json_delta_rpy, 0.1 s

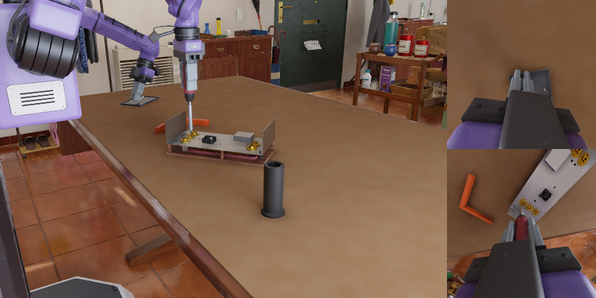R 437 -59 935, 0 0 -100, -4 -100 0, 28. L 436 477 794, -41 -16 -90, -34 94 -1, 7. Base. Camera -7 -1072 1155, 45 82 -35, 88 -48 -2

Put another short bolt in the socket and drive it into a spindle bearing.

{"right": {"grip": 0.00}, "left": {"grip": 0.09}}
